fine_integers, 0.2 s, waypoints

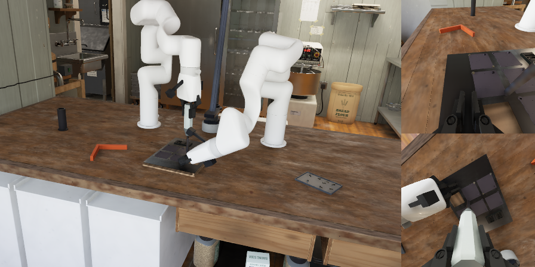R 412 -3 218, 0 1 -100, -55 -84 -1, 34. L 493 15 42, -18 -82 -54, -98 21 0, 12. Camera 1652 373 604, -91 -24 -35, -27 96 5
41247,-337,21827,-30013,8963,10,3363,49308,1487,4193,14118,-17463,7713,1217

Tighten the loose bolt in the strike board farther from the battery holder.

41258,-308,21032,-30087,8835,41,0,49278,1494,3702,14184,-17441,7686,1200
